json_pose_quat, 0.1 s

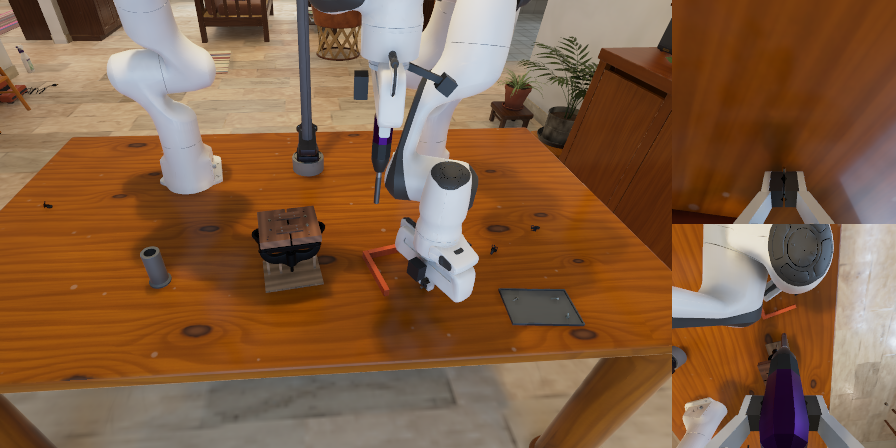R 502 130 385, 1 0 -100, 99 -10 1, 32. L 535 254 21, 0 0 -100, 88 47 0, 2. Camera 1118 3 669, -78 6 -63, 7 100 1
{"right": {"position": [0.502, 0.130, 0.385], "rotation": [0.001, 0.742, 0.670, 0.004], "gripper": 0.032}, "left": {"position": [0.535, 0.254, 0.021], "rotation": [0.000, 0.514, 0.858, 0.003], "gripper": 0.002}}

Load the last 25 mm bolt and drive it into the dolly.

{"right": {"position": [0.502, 0.131, 0.386], "rotation": [0.000, 0.742, 0.670, 0.004], "gripper": 0.023}, "left": {"position": [0.535, 0.253, 0.038], "rotation": [-0.001, 0.514, 0.858, 0.002], "gripper": 0.000}}
